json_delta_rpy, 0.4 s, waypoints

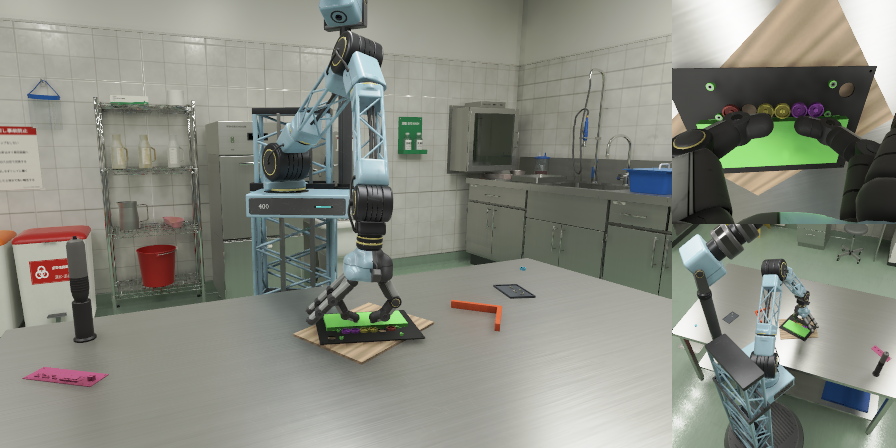R 655 298 38, 0 -6 -100, 16 -98 6, 22, tips 0 -24 157, 30 124 157, 0 21 160, -30 125 157. Base. Camera 1651 323 444, -98 -9 -17, -9 100 0

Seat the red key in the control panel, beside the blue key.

{"arm": {"position": {"x": -63.3, "y": 82.0, "z": 16.5}, "rotation": {"roll": 1.2, "pitch": 0.7, "yaw": 26.3}, "thumb": {"thumb_x": 0.0, "thumb_y": -0.3, "thumb_z": 0.1}, "index": {"index_x": 0.0, "index_y": -0.2, "index_z": 0.0}, "middle": {"middle_x": 0.0, "middle_y": 0.2, "middle_z": -0.1}, "ring": {"ring_x": 0.0, "ring_y": 0.4, "ring_z": -0.2}}}
